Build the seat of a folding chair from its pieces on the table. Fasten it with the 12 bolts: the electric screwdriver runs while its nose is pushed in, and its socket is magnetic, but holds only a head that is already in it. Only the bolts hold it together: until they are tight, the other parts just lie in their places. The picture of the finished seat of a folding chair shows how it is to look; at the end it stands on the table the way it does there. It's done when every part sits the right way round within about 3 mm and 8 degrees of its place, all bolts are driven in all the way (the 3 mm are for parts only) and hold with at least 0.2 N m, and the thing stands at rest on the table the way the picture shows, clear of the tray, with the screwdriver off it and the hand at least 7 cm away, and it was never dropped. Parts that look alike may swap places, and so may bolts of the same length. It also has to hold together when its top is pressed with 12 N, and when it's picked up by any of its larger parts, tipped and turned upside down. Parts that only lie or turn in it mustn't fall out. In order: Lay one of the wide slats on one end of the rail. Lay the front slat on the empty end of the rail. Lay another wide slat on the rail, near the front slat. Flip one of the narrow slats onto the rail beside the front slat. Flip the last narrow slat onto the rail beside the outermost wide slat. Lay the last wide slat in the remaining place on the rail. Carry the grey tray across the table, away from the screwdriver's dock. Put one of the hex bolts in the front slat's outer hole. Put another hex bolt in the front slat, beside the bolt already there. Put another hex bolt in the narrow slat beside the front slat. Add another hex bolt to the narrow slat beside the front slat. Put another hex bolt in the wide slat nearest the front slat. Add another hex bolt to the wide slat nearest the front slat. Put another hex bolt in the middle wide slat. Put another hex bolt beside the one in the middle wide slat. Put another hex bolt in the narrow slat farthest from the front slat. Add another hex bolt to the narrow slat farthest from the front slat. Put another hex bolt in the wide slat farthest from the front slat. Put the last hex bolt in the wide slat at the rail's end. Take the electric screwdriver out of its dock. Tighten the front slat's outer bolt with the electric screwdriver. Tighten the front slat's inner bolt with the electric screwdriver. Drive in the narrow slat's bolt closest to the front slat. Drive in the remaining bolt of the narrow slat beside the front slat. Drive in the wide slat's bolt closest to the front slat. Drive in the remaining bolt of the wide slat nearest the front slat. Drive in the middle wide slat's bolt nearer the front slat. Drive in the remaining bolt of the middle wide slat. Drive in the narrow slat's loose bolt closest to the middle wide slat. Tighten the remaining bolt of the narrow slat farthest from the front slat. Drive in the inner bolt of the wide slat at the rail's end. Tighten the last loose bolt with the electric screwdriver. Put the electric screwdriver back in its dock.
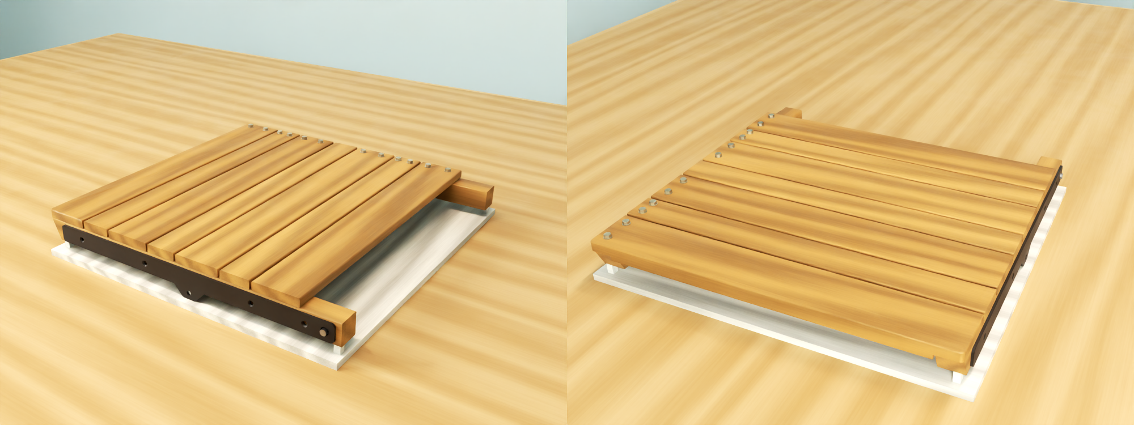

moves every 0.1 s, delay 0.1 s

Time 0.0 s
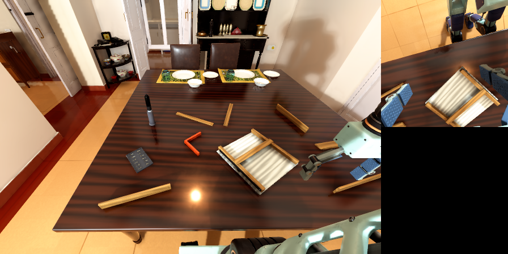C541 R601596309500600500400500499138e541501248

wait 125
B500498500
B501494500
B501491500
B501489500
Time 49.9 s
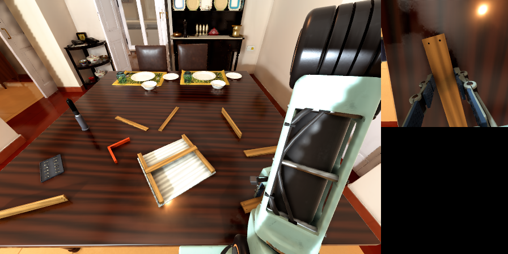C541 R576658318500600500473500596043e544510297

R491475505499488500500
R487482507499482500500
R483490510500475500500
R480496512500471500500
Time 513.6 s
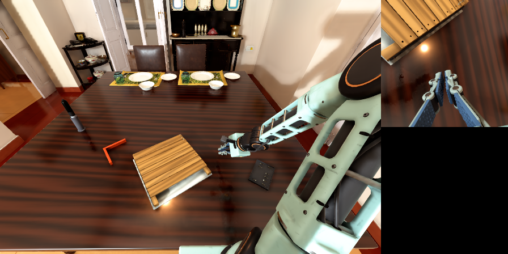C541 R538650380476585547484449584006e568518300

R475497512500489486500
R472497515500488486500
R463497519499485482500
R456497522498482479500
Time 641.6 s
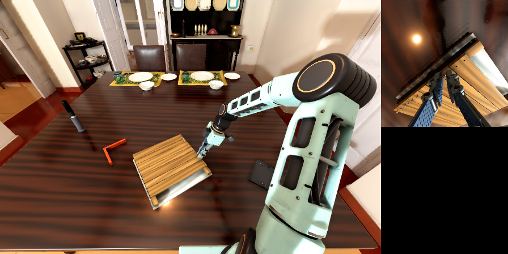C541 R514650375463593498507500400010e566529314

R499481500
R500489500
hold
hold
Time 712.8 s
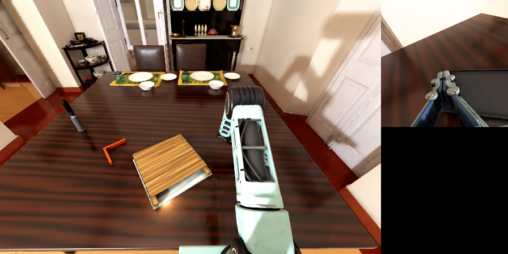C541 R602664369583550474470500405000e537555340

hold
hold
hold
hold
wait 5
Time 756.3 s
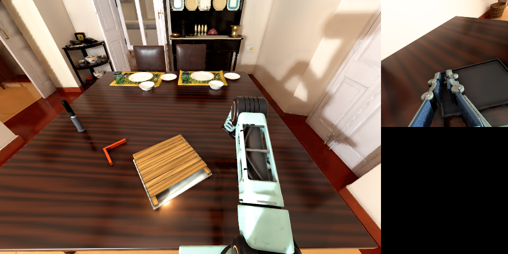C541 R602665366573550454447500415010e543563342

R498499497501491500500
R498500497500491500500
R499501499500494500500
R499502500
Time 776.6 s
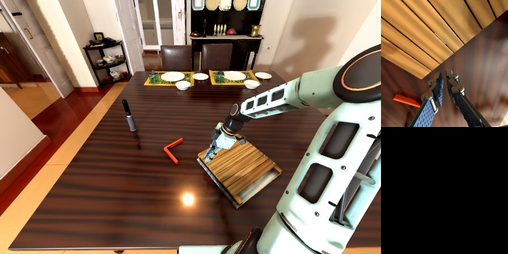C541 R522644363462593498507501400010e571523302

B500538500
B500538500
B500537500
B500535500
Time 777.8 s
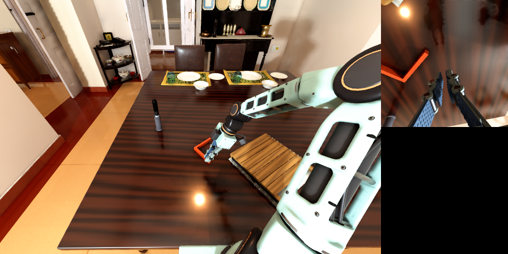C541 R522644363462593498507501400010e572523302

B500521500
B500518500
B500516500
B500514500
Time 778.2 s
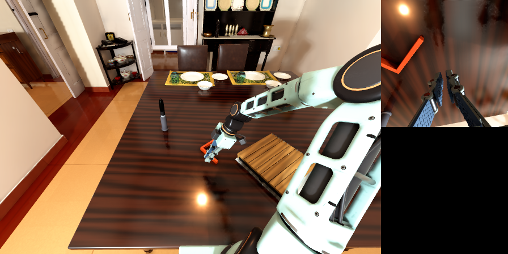C541 R522644363462593498507501400010e572523302

B500511500
B500509500
B500507500
B500505500
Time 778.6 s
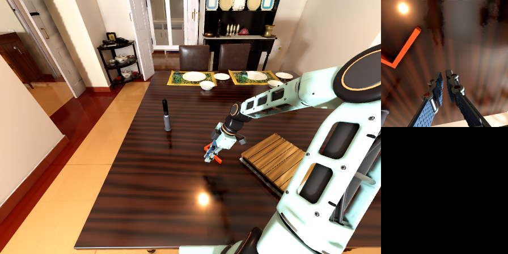C541 R521644363462593498507501400010e573523302

hold
hold
hold
hold
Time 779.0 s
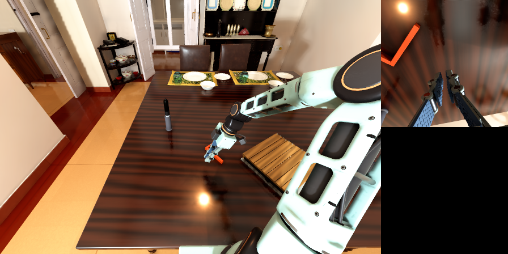C541 R521644363462593498507501400010e573523302

hold
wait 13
R500500501500500500540
R495496506500504500540
R488491514500508499540
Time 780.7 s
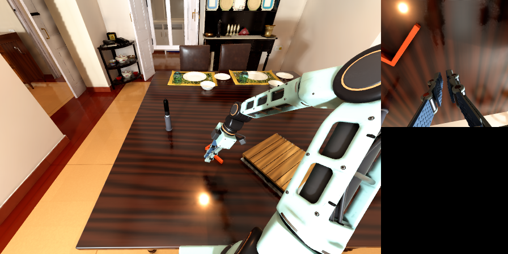C541 R521643364462593499505501400026e572523302

R480485524500513498532
R475481532501517498500
R472478535501519498500
R472478535501519498500
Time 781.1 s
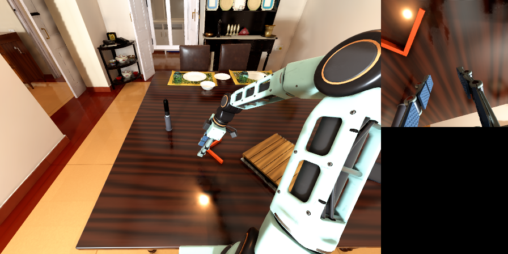C541 R511636376466594507482501402058e561519305

R471478536502519499500
R471478537503520500500
R472478537503520501500
R472478537502520501500
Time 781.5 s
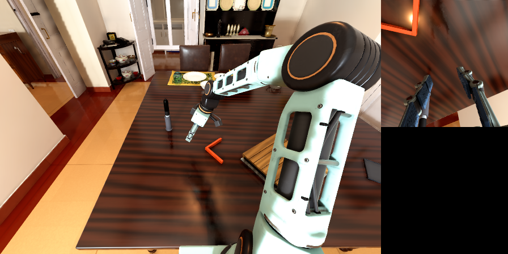C541 R500627390470594518457503410058e552518307

R473478536502519502500
R473478537503519502500
R472477538504520503500
R471477537504520503500
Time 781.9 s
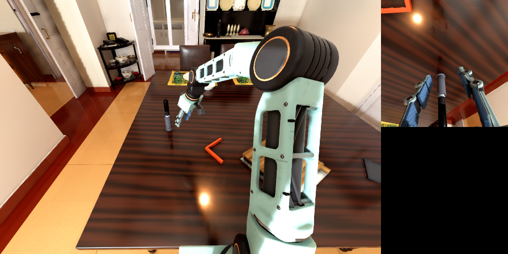C541 R488618406474592528433504426058e540519311

R472477536504519504500
R472478535504519504500
R474480533504518504500
R476483528504515504500
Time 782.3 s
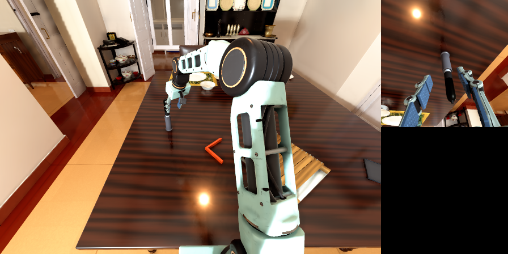C541 R476608422479590539415503448058e528523316

R483487522504511504500
R489490516503508503500
R495495508502504502500
R497498503
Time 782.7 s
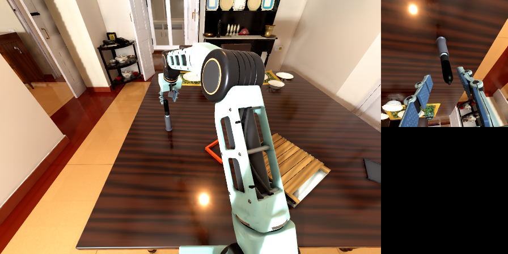C541 R469603430481587545408500462058e520527319

hold
hold
hold
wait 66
R500501501500501500490
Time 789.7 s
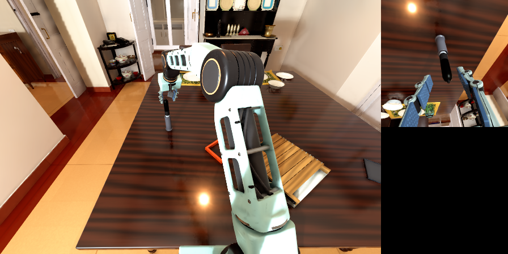C541 R469603430481587546408500462058e519527319

R497509506
R493519512
R491530518
R491536520
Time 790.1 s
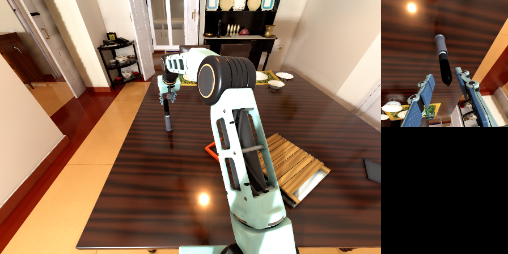C541 R467610435481587546407500462048e516533324

R491536519
R492533517
R494527514
R496519510
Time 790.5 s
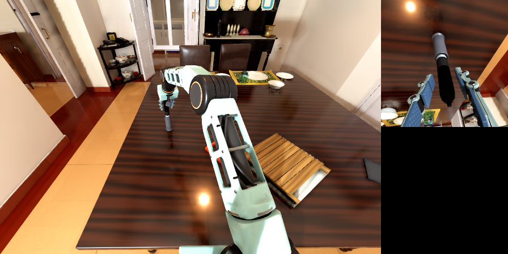C541 R463625442481587546407500462048e513545332

R498509506
hold
R500500501
R500500500500500500460
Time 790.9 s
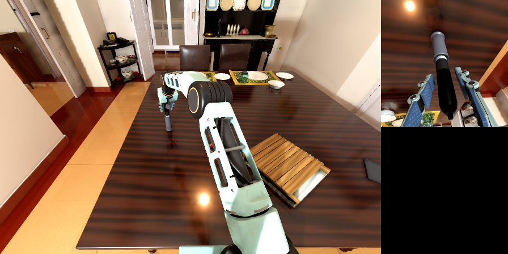C541 R463627444481587546407500462048e512548333

R500500500500500500460
R500500500500500500460
R500500500500500500468
hold
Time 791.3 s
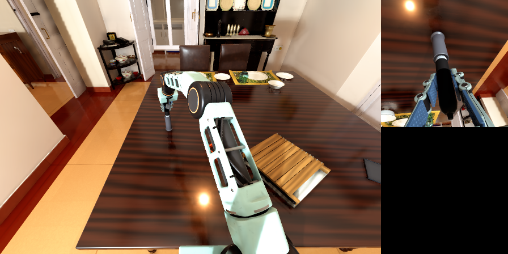C541 R463627444481587546407500462029e512548333

hold
hold
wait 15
R500498500
R500488500
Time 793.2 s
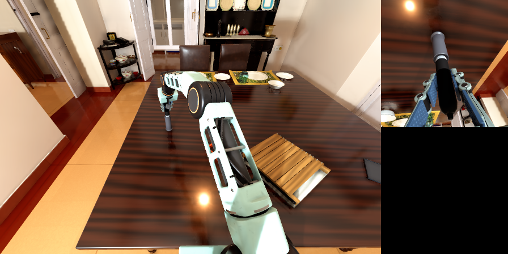C541 R463627444481587546407500462029e512548333

R500475500
R500461500
R500455500
R500453500
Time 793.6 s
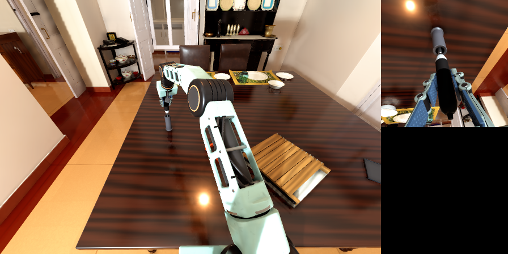C541 R463616444481587546407500462029e512546332

R500454500
R502461500
R505471499
R514483497
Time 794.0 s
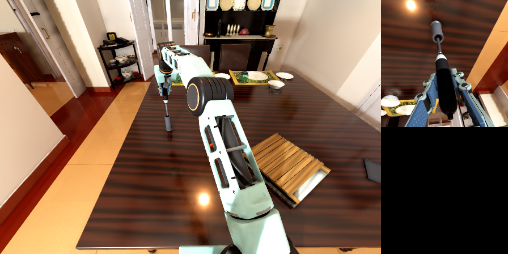C541 R464597444481587546407500462029e512544330

R526492494
R539497491500502500500
R547499488500505500500
R552501487500508500500
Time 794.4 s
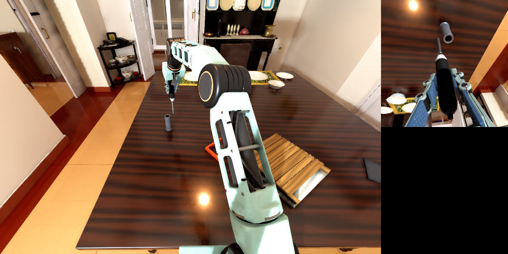C541 R479595440483586547406500466029e521532324

R553501488499512499500
R552502488499514499500
R551502488499514500500
R552501487500514500500
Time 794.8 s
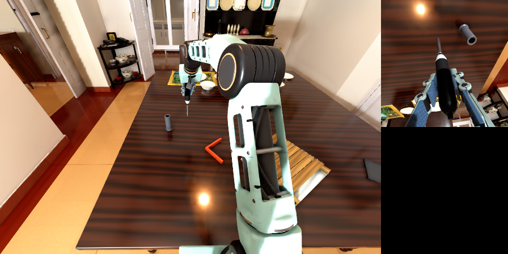C541 R502596435492587550401500484029e528523316

R552501487500514500500
R551502487499515499500
R550502488499514499500
R550502488499514500500
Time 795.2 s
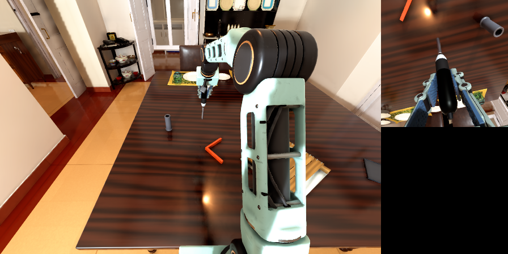C541 R521597431502587550400500503029e531518311

R553501488500514500500
R553501488500514500500
R552502488500514499500
R553502487500515499500
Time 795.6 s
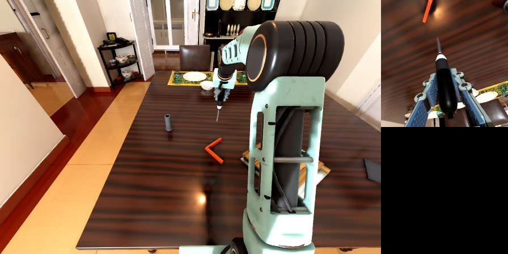C541 R544598426511587549403500523029e535515306

R552502488500515500500e510498497
R551501488500514500500
R551502488499514500500
R551501488500514499500
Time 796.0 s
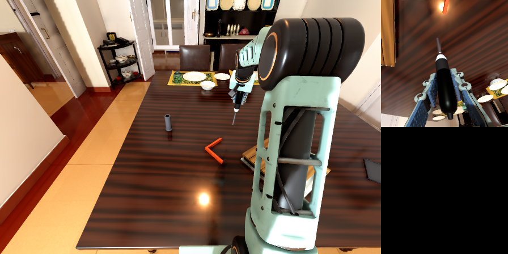C541 R567599420522587545410500544029e539515305

R551501488500514499500
R550502487500514500500
R551503488500514500500
R551503488500514499500
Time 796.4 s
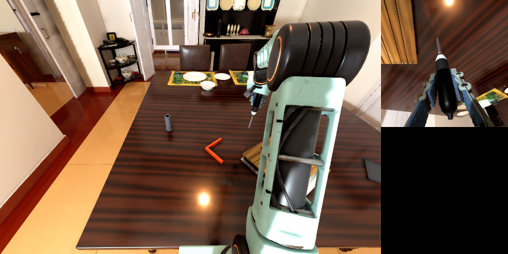C541 R592601415532587538423500564029e543516307

R551502488500515499500
R550501488500514500500
R550502488500514500500
R543502490500512499500
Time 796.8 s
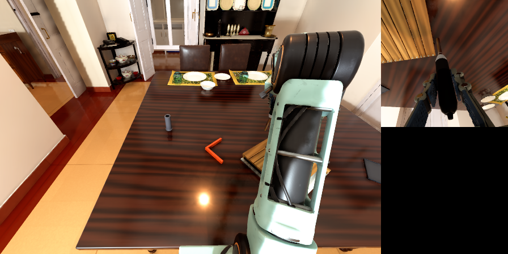C541 R614602410539587530438500579029e549520311

R534502492500509499500
R520506495501506499500
R511509497
R503507499500501500500
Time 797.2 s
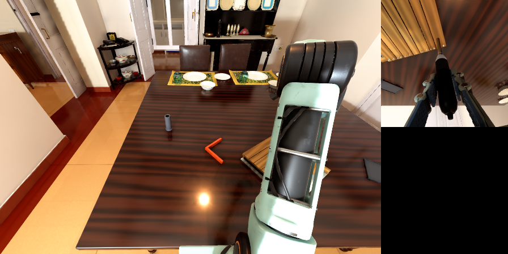C541 R624604407542587527446500584029e551523314

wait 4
R500499500
hold
hold
hold
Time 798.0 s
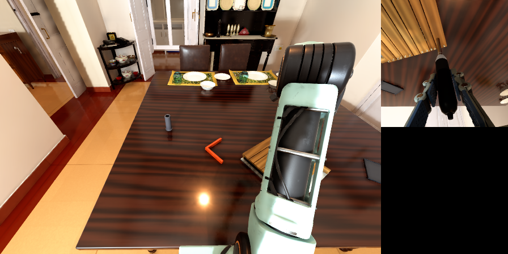C541 R624605407542587526447501585029e552524314

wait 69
R501500501
R506503506
R513506512
R519509518
R522510521500500500500
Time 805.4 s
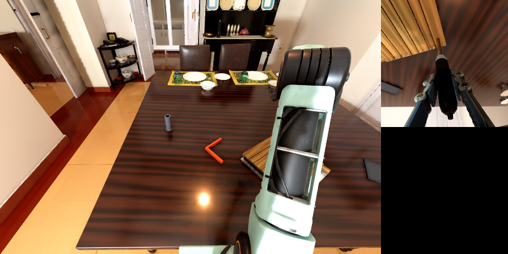C541 R628607411542587526447501585029e556529319

R519511518
R514511514
R507510508501499500500
R503510503
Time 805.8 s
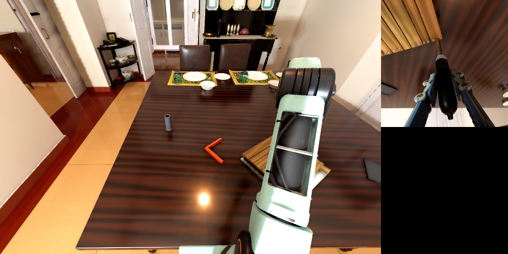C541 R636613418542587525447501585029e562539325

R501506500
hold
hold
hold
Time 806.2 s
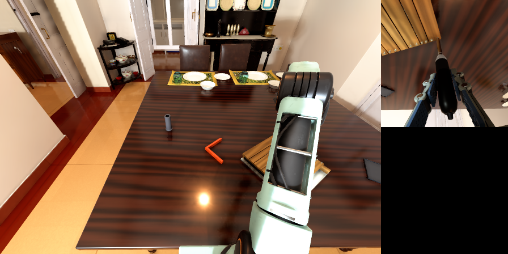C541 R636615419541587526446500584029e562539325

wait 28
R500501500
R500504500
R500507500
R500509499
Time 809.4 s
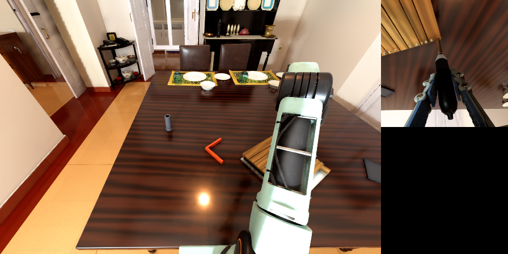C541 R636616419541587526446500584029e562539326

R500511499
R500512500
R500511500
R500512500
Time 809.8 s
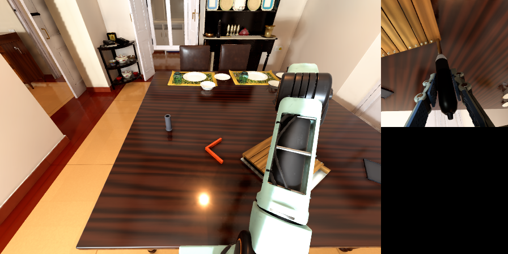C541 R636617419541587527446500584029e563540326

hold
R501513500
hold
R501514500
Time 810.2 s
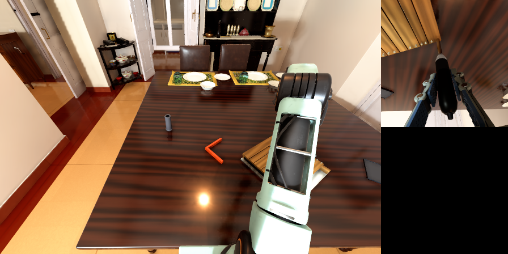C540 R636617419541587527446500584029e563540327

hold
hold
hold
hold
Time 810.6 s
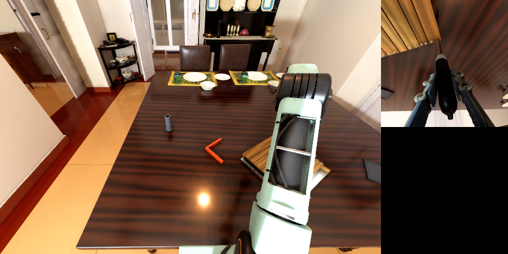C540 R636618419541587527446500584029e563540327

R501514500
hold
hold
hold
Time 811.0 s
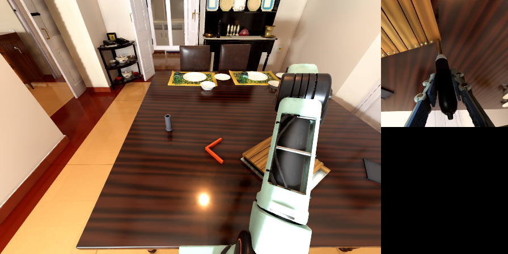C540 R636618419541587527446500584029e563540327

hold
R500514500
hold
R501514500
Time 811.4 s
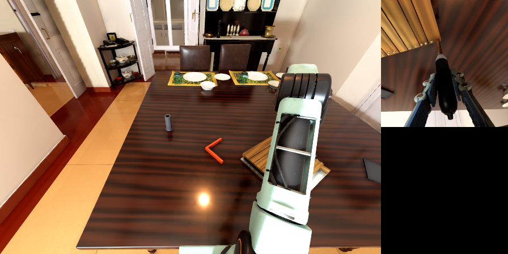C540 R636618419542587527446500584029e563540327

R501514500
hold
hold
hold
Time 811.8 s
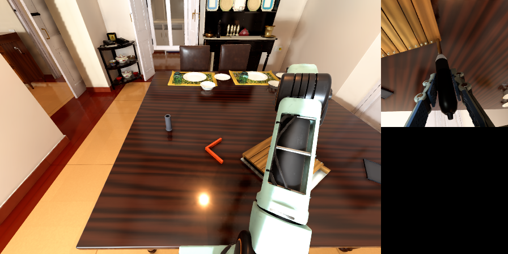C540 R636618419541587527446500584029e563540327

R501514500
hold
hold
hold
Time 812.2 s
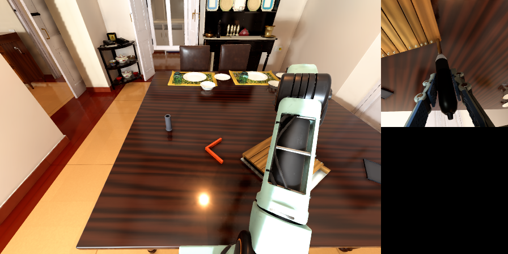C540 R636618419541587527446500584029e563540327

R501514500
hold
hold
R501514500
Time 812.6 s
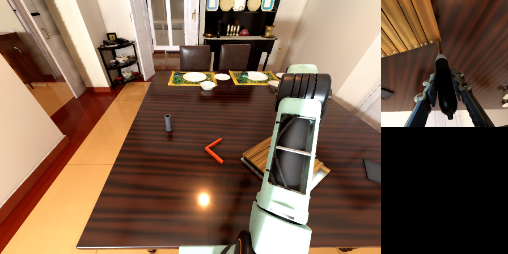C540 R636618419541587527446500584029e563540327

hold
hold
R500514500
hold
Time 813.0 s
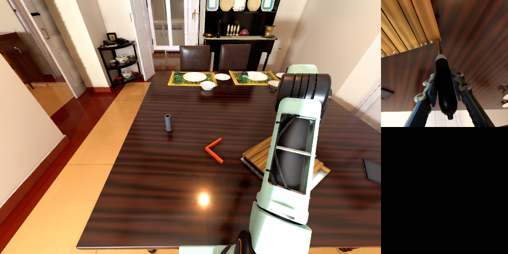C540 R636618419541587527446500584029e563540327

R501514500
R501514500
hold
hold
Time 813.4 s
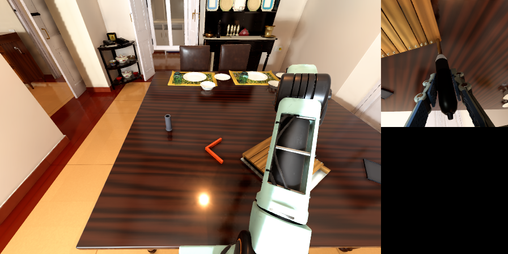C540 R636618419541587527446500584029e563540327

R501514500
hold
R501515500
hold
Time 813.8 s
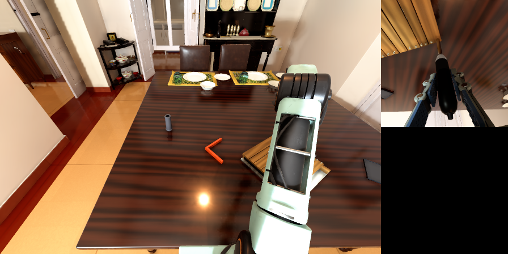C540 R636619419541587527446500584029e563540327

R501514500
hold
hold
R501514500
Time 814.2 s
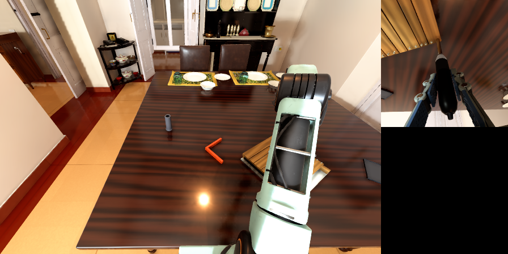C540 R636619419541587527446500584029e563540327

hold
hold
R501514500
hold
